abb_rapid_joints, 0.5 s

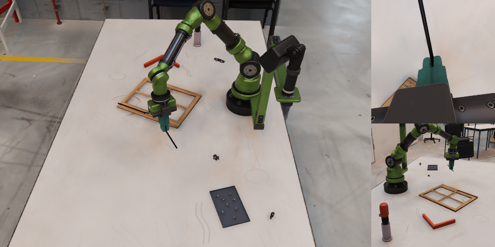R joints 5 38 56 98 -46 69 -78, 339 279 114, -6 13 -99, 88 47 1, 4. Camera 219 1229 1043, 3 -72 -69, -100 -4 -1
MoveAbsJ [4.6,38.0,55.6,98.2,-46.1,68.6,-78.5], vmax, fine, tool0;
g_MoveTo 4.2;

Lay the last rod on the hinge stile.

MoveAbsJ [22.6,40.0,58.9,102.0,-50.2,72.7,-115.9], vmax, fine, tool0;
g_MoveTo 0.0;
